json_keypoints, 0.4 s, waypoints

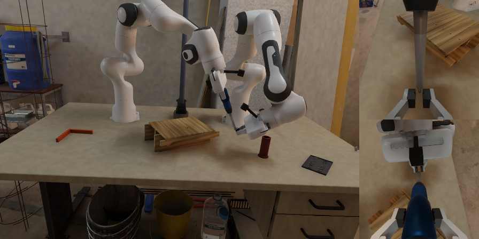R 506 166 293, 7 40 -91, 97 -25 -4, 37. L 522 247 135, -15 -84 -51, -98 18 0, 10. Camera 1473 -35 515, -94 2 -33, 0 100 5
{"right": {"points": [498.2, 118.0, 402.5, 478.9, 172.8, 293.8, 533.9, 158.5, 291.7]}, "left": {"points": [539.8, 348.6, 196.2, 506.7, 249.8, 134.7, 536.3, 244.5, 134.6]}}

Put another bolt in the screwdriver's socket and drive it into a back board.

{"right": {"points": [494.2, 108.8, 415.3, 479.9, 162.6, 306.4, 525.3, 150.8, 304.7]}, "left": {"points": [552.6, 392.1, 217.6, 515.9, 299.9, 148.4, 545.2, 293.2, 148.3]}}
